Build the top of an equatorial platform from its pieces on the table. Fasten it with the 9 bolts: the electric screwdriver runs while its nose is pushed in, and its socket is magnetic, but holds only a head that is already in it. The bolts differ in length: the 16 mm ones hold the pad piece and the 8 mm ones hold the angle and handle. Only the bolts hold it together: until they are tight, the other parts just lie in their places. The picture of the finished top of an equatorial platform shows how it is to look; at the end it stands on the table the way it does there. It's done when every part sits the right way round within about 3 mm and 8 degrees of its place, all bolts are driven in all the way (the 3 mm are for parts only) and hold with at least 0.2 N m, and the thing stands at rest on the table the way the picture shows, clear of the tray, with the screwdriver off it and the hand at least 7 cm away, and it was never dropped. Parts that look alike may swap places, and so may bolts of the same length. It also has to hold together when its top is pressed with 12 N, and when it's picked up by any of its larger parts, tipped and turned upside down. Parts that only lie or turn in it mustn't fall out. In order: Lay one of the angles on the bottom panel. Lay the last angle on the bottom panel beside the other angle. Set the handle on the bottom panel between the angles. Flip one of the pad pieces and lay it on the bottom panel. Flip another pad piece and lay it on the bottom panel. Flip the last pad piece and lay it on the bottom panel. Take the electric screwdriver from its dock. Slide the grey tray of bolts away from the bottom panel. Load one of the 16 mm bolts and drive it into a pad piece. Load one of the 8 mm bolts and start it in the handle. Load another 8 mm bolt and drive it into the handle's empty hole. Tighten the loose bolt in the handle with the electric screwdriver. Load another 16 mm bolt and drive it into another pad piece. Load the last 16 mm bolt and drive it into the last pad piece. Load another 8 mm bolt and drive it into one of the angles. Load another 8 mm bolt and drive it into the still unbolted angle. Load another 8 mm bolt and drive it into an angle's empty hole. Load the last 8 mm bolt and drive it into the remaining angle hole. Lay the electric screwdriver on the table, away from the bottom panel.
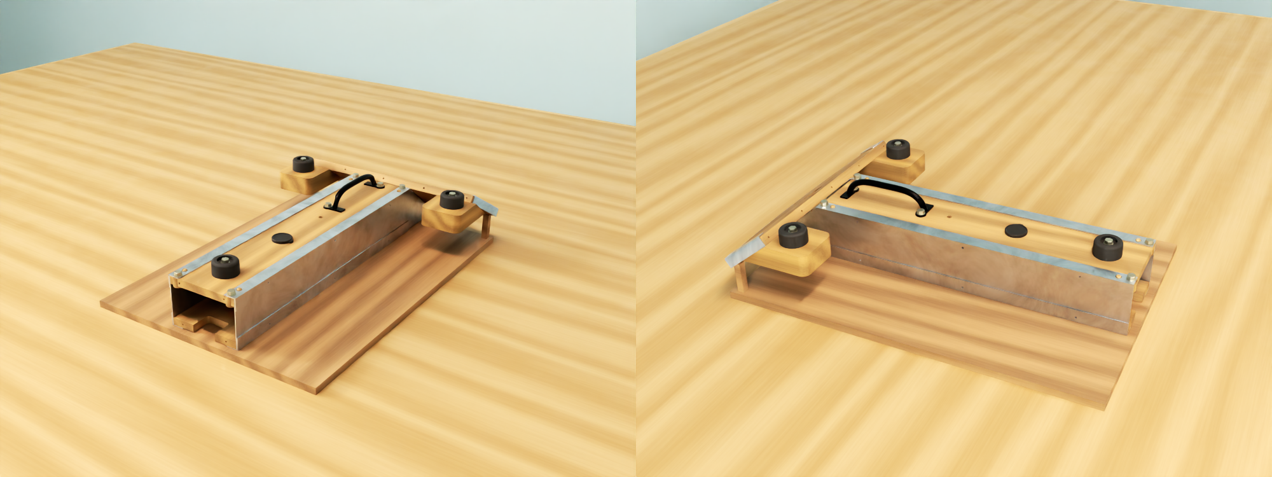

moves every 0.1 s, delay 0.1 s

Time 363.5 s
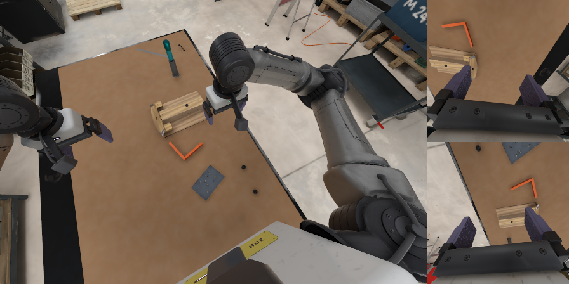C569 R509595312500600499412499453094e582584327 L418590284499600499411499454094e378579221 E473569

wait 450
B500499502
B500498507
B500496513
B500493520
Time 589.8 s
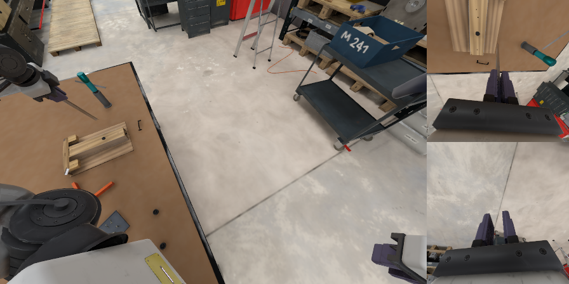C561 R587591231499600500423500563020e614546153 L359590347486595529453468582007e354518259 E540560

B438526509
B439526509
B442525508
B446524508
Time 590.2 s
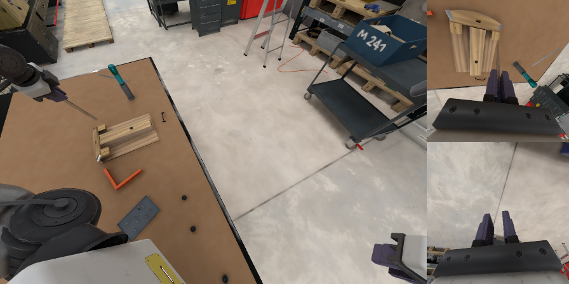C560 R587594231499600500423500563020e615549153 L359593347486595529453468582007e355521259 E540560

B451522507
B457519506
B464517505
B472514504
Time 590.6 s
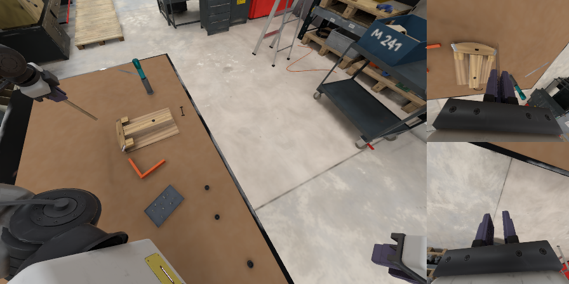C559 R587593236499600500422499562020e616548158 L358592350485595528452468582007e354520262 E540560

B480509503
B489505502
hold
hold
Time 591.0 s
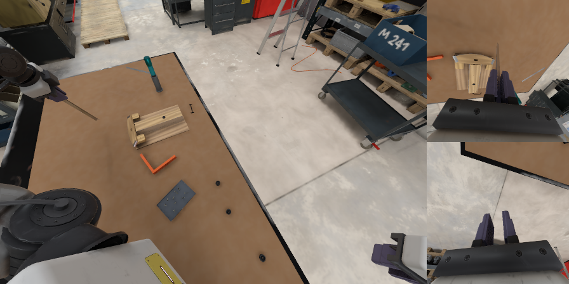C560 R588595235499600500423500564020e616549157 L361594352486595529454468583007e356522264 E540560

hold
hold
hold
hold
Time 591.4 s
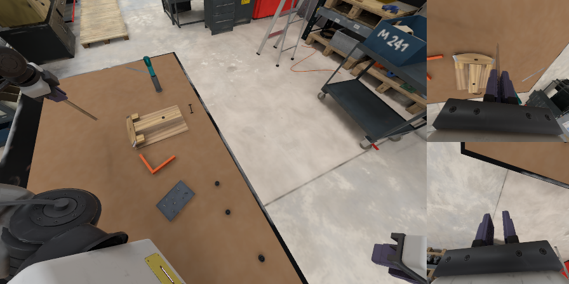C560 R589595235499600500423500564020e616549157 L361594352486595529454468583007e356522264 E540560

hold
hold
hold
hold
hold
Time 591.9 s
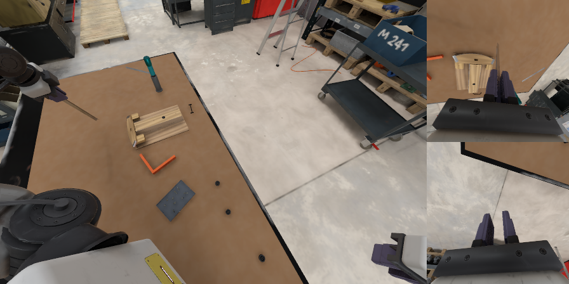C560 R589595235499600500423500564020e616549157 L361594352486595529454468583007e356522264 E540560

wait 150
L500500501
L502500505501501500500
L503500510502502500500
L504500519504503501500
L506499528507504501500
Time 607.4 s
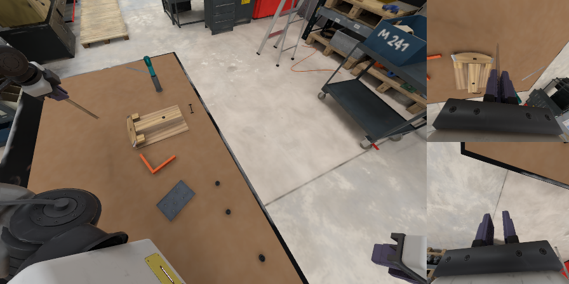C560 R589595235499600500423500564020e616549157 L362594355486594530455467583007e356522266 E540560

L509499538509505501500
L511499546510506501500
L512500550511507501500
L512500550512507502500
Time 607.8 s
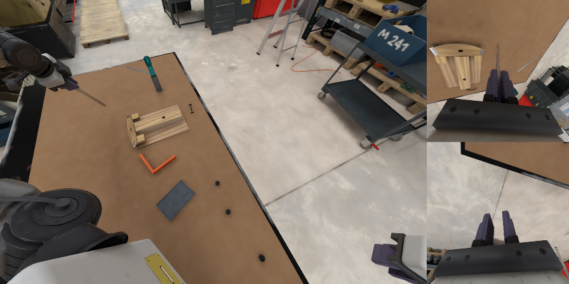C560 R589595235499600500423500564020e616549157 L366594371488590542462457581007e356528276 E540560

L512499550512507503500
L512498549512507503500
L511498549512507502500
L510499549512507502500
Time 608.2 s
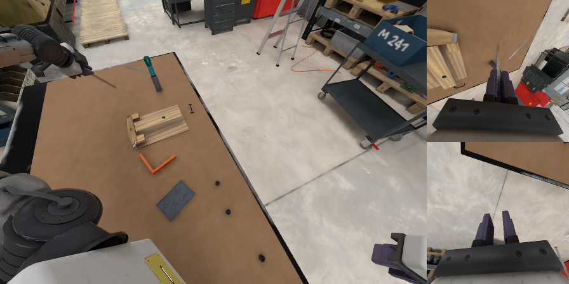C560 R589595235499600500423500564020e616549157 L371593393491581558472442576007e357537289 E540560

L511501550512506503500
L512501550512506504500
L511498551512506504500
L510496551512506504500
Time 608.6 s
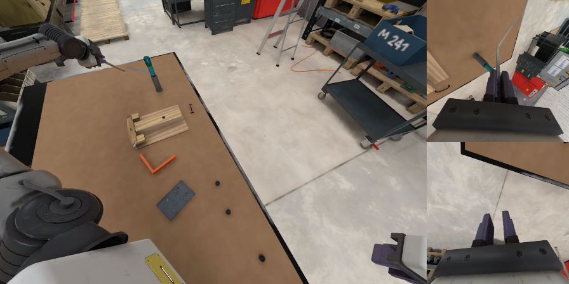C560 R589595235499600500423500564020e616549157 L376594414495569572481429567007e361550303 E540560

L511497550513505504500
L511498548513505504500
L512500547512505504500
L512501546512504504500
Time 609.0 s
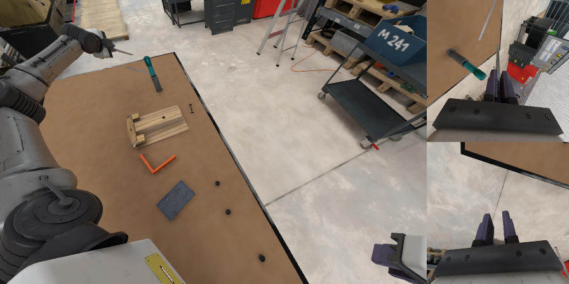C560 R589595235499600500423500564020e616549157 L381592436498555583491417555007e372571318 E540560

L511501541511503504500
L509499533509503503500
L506498523506502502500
L504499515503501502500
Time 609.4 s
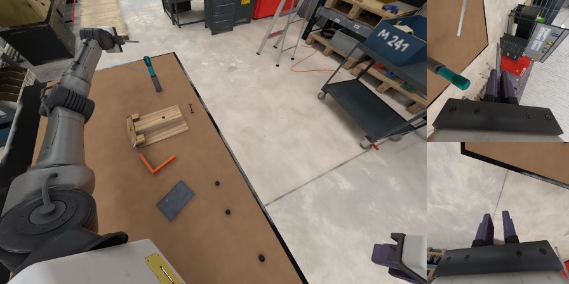C560 R589595235499600500423500564020e616549157 L386593454501542591498409542007e392582331 E540560

hold
L500499502
hold
L500500500501500500500
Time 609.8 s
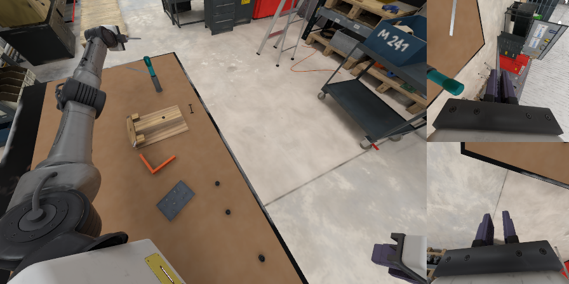C560 R589595235499600500423500564020e616549157 L387593458502540592500408540007e400580335 E540560

hold
hold
hold
hold
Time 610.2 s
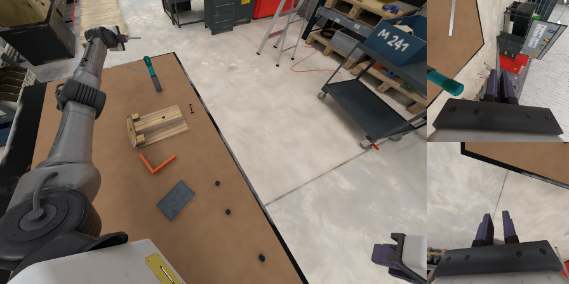C560 R589595235499600500423500564020e616549157 L387593458501539592500408539007e400580335 E540560

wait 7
R500501500 L500501500
R500505500 L500505500
R500511500e500512500 L501511500e501510501
R500517500e500519500 L501517500e501518501
R500522500e499523500 L500522500e500523501
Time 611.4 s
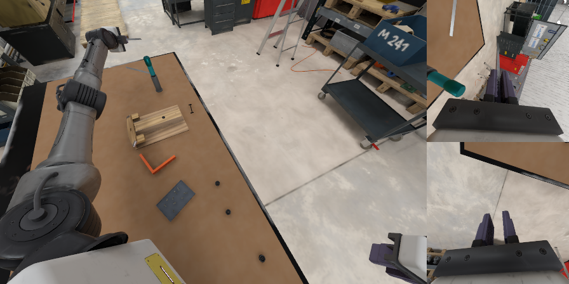C560 R589597235499600500423500564020e616551157 L387595458502539592500408539007e400582335 E540560

R500525500e499526500 L499525500e500525500
R500529500e499530500 L500529500e500530500
R500532500e499533499 L500532500e499533500
R500534500e498535499 L500534500e499535501
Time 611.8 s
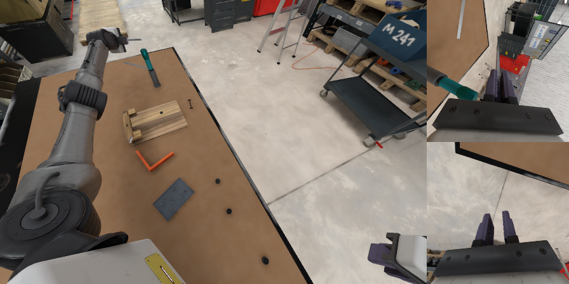C560 R585600234499600500422499563020e613554156 L381598455501539592499408539007e396584333 E540560

R500535500e497536499 L500534501e498537501
R499534500e496535499 L500535501e497538501
R500533500e495534499 L499534502e496538502
R500531500e494532498 L499530502499500500500e495536502
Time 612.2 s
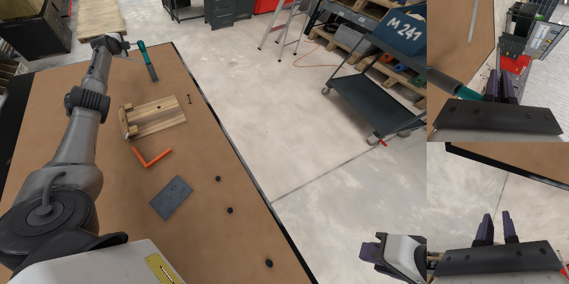C560 R589604235499600500422499563020e618558158 L385602456501538592499408538007e401588334 E540560

R500528500e494529498 L500527502e493534502
R500524500e493525498 L500524503e493532502
R500519500e493520498 L499519503e493527503
R500513501e493514499 L500513503e493522503
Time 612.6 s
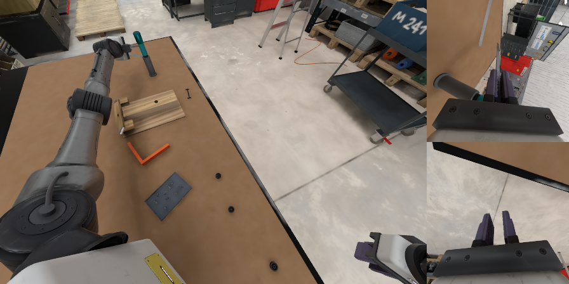C560 R587606235499600500422499563020e616561158 L382604455500538592499408538007e399589333 E540560

R500507501e494509499 L499507502e493516502
Re494504499 L499502502e493509502
Le495504501
Re497500499
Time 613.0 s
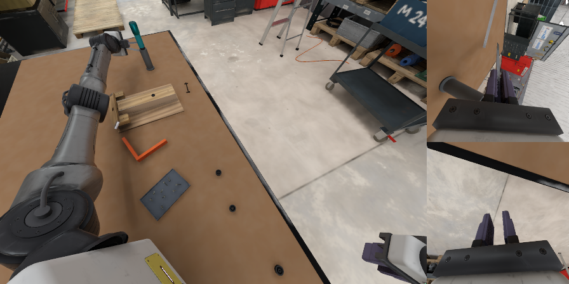C560 R591597232499600500422499563020e620552155 L386595452500539592499408539007e402582330 E540560

R500500500
hold
hold
hold
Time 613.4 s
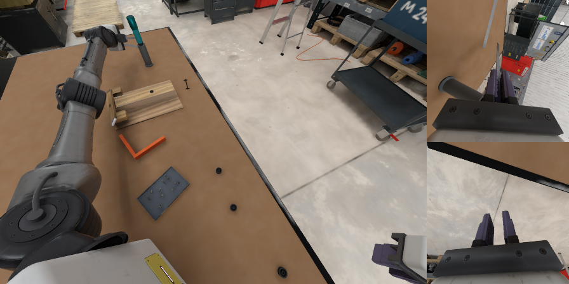C560 R588593235499600500422500563020e616548157 L383592455500539592499408539007e398579333 E540560

hold
hold
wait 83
L500503500501500500500
L500508501
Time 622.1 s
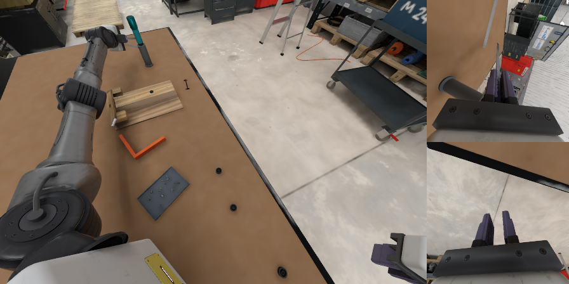C560 R588594235499600500422500563020e616549157 L383592455500539592499408539007e398579333 E540560

L500514501502500500500
R500500500 L501517501503500500500
L500518500
L500516500
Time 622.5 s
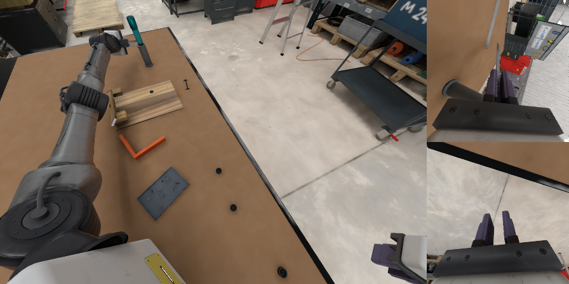C560 R588594235499600500422500563020e616549157 L383597456500536593499407536007e398582333 E540560

L500512500
L500507500499500500500
L500502500497500500500
L500496499496499500500
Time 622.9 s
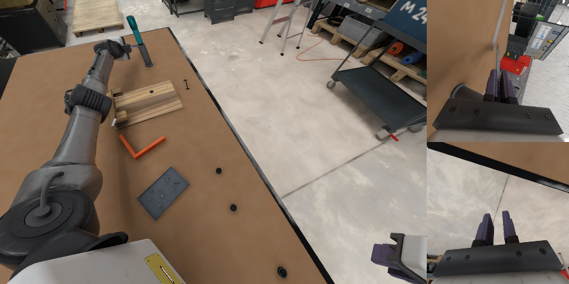C560 R588594235499600500422500563020e616549157 L383603456500536593499407536007e399584333 E540560

L500493499495499500500
L499492498494500500500
L499491497494500500500
L498490497494499500500
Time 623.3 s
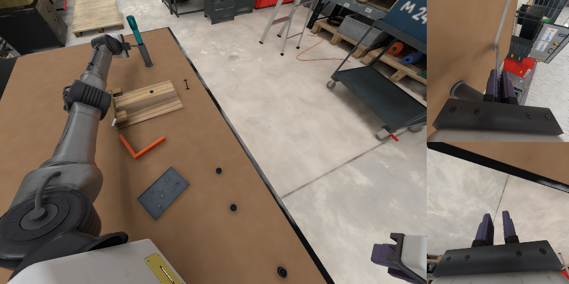C560 R588594235499600500422500563020e616549157 L383600455500543590499410543007e401581334 E540560

L498488496493497500500
L499488495492497499500
L497487493491497499500
L496486490490496499500
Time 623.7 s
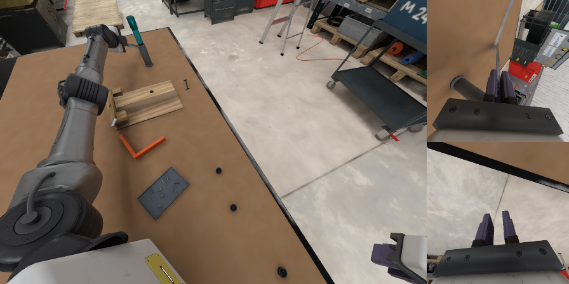C560 R588594235499600500422500563020e616549157 L382595453497552585497415552007e401576335 E540560

L493485487489494499500
L490486485489492499500
L487486485489491499500
L486487485490491499500
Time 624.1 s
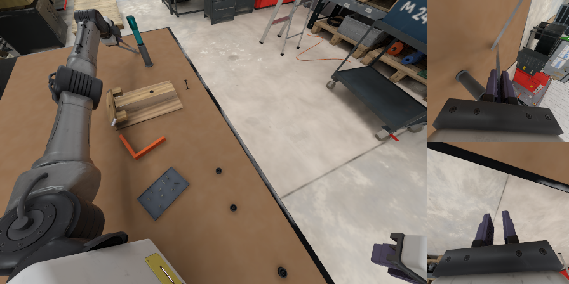C560 R588594235499600500422500563020e616549157 L380589448491565575490424565007e400570335 E540560

L484489485492491498500
L479491485494490498500
L478494485495492499500
L480495487496494499500
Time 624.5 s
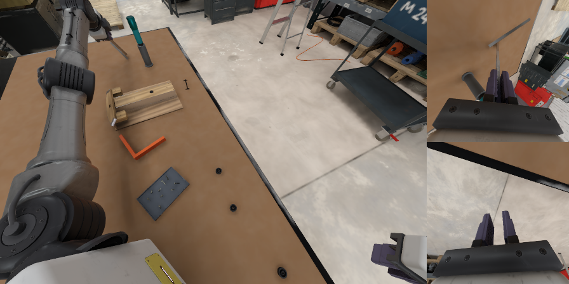C560 R588594235499600500422500563020e616549157 L372584441483575564478433571007e400564335 E540560

L481496490498495499500
L482497492499497500500
L485499493499498500500
L487501494500498500500
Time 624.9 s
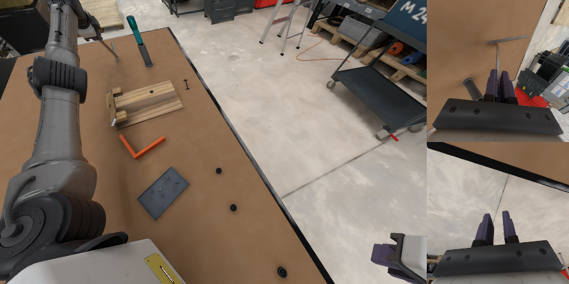C560 R588594235499600500422499563020e616549157 L364582436479577560473437572007e396563333 E540560

L488501495500498500500
L490501496500498500500
L493501497
L496500497
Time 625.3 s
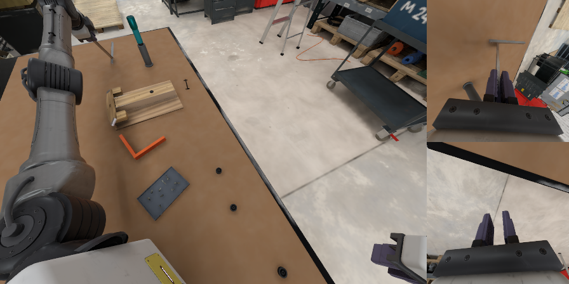C560 R588594235499600500422499563020e616549157 L358582434478577559470437571007e393563332 E540560

L499498499500499501500
L502496502501499501500
L504494507504500501500
L502493510507500502500
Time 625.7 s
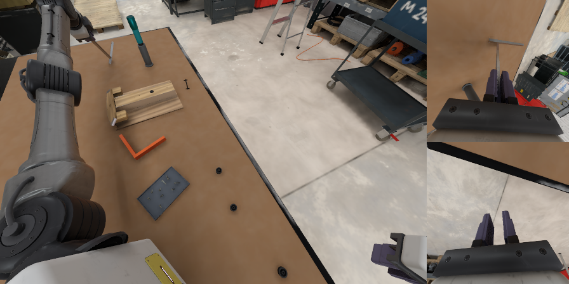C560 R588594235499600500422500563020e616549157 L358581434476577560470436571007e393564332 E540560

L499496512508500504500
L497502512509501504500
L498508513511501504500
L498512513511501504500
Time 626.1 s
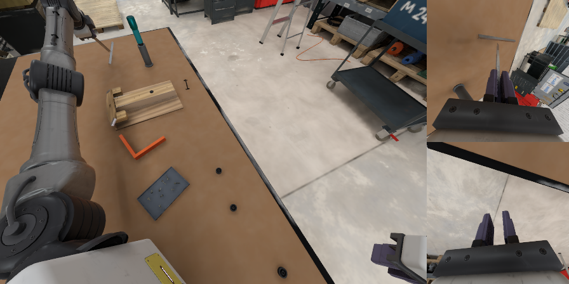C560 R588594235499600500422500563020e616549157 L358580439473568568474427563007e393565332 E540560

L499513513510501504500
L500513513510501504500
L501512512511501504500
L500512510510501504500
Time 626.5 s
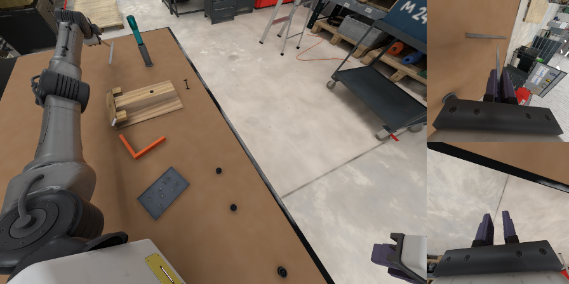C560 R588594235499600500422500563020e616549157 L357586445470555578479416551007e392571331 E540560

L500510507508501503500
L501507505506501502500
L501504503
hold
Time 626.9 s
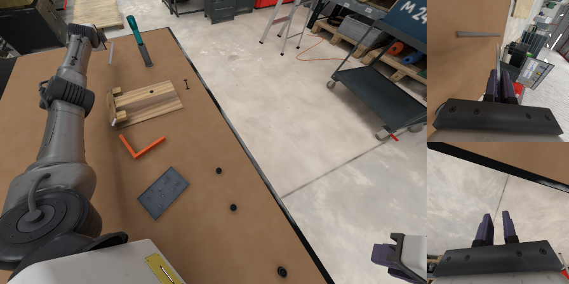C560 R588594235499600500422500563020e616549157 L357590448469543585484410540007e391576331 E540560

hold
hold
hold
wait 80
L500504500
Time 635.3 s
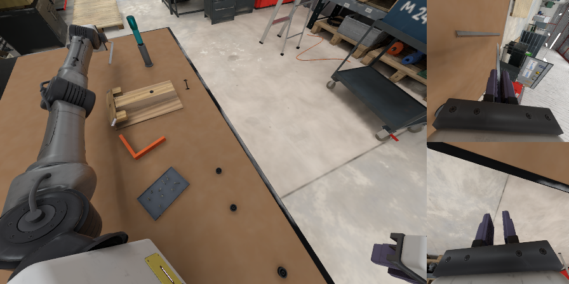C560 R588594235499600500422500563020e616549157 L358591448469542585484409539007e392576331 E540560

L500509500501500501500
L501515501
L501519501
L501518501
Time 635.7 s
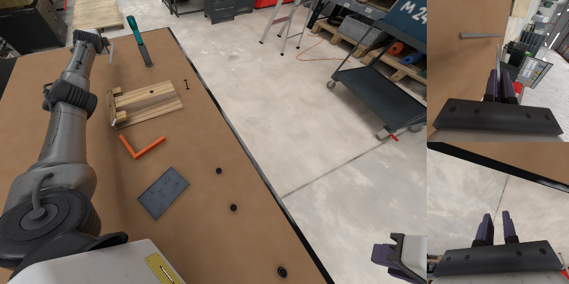C560 R587594235499600500422500563020e616549157 L358595449469541586485409539007e392578330 E540560

L499514500
L497510500501499500500
L495506499
L494504498501499500500
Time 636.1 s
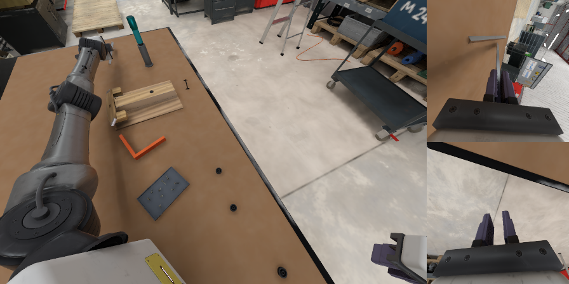C560 R588594235499600500422500563020e616549157 L357601449468541586485409538007e393580331 E540560

L491503497501499501500
L488502495501499501500
L485501494501498500500
L481499492501497500500
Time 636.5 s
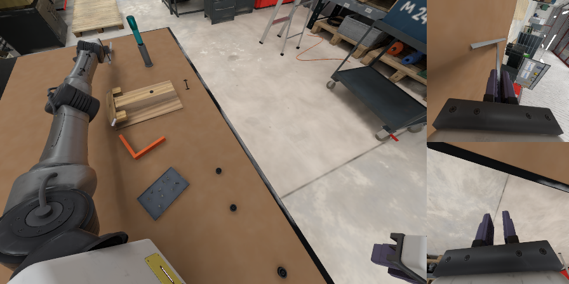C560 R588594235499600500422500563020e616549157 L353602447466539586485408536007e391581330 E540560

L479498490500497500500
L477496488498497499500
L475493485496497498500
L475491484494498498500
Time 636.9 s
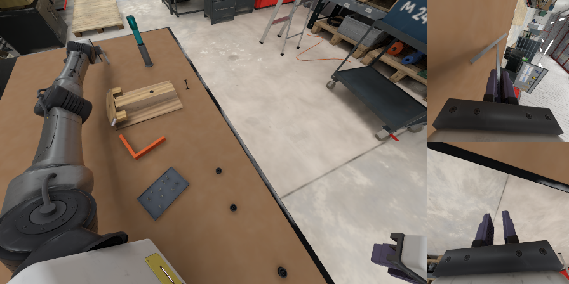C560 R588594235499600500422499563020e616549157 L343601442463541583482409537007e386580327 E540560

L476490484494499498500
L478489485494500497500
L481489484493500496500
L484488483493500496500
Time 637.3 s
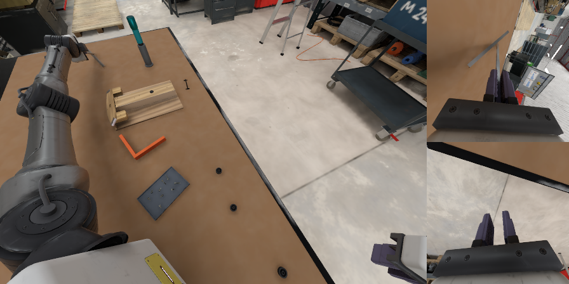C560 R588594235499600500422499563020e616549157 L333596435464550579478413545007e381576324 E540560

L485488482492500497500
L486487480491500496500
L487485479491500495500
L488485478490500495500
